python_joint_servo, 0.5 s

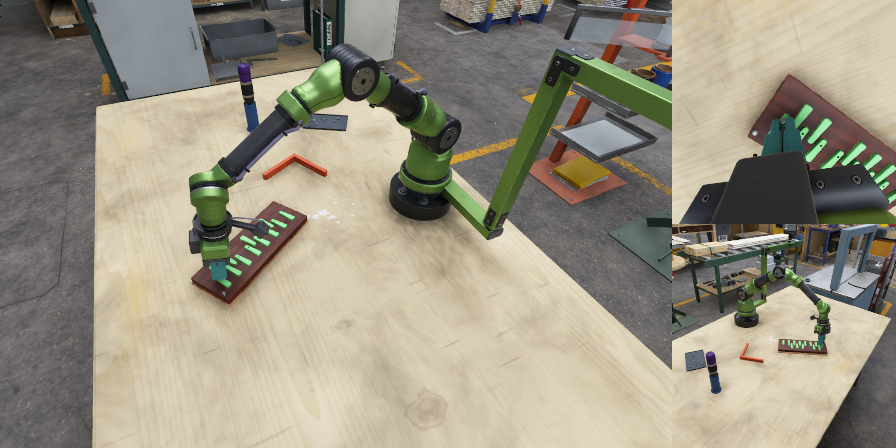R joints -9 47 -3 75 -16 59 2, 550 65 809, 14 -2 -99, -17 -99 0, 6. Camera 520 583 1430, -29 -63 -72, -91 41 1
arm.servo_j([-0.163, 0.827, -0.049, 1.302, -0.283, 1.028, 0.030])
arm.gripper.move(0.006)

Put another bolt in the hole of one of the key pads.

arm.servo_j([-0.224, 0.736, -0.094, 1.516, -0.251, 0.694, 0.207])
arm.gripper.move(0.000)
